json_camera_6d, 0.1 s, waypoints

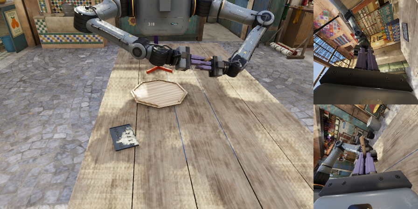R 201 -193 918, 94 3 35, 0 100 -9, 8. L 199 -187 980, -93 -2 -37, 2 100 -9, 9. Base. Camera 595, 1 -84 -54
{"right": {"position": [0.201, -0.193, 0.918], "rotation": [0.354, -0.087, -0.931, 0.002, 0.996, -0.092], "gripper": 0.008}, "left": {"position": [0.199, -0.187, 0.980], "rotation": [-0.368, 0.093, 0.925, 0.015, 0.995, -0.094], "gripper": 0.009}, "base": [0.000, 0.000, 0.000]}

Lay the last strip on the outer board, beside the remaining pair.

{"right": {"position": [0.201, -0.193, 0.918], "rotation": [0.360, -0.087, -0.929, 0.007, 0.996, -0.091], "gripper": 0.000}, "left": {"position": [0.199, -0.188, 0.980], "rotation": [-0.369, 0.087, 0.926, 0.014, 0.996, -0.087], "gripper": 0.027}, "base": [0.000, 0.000, 0.000]}
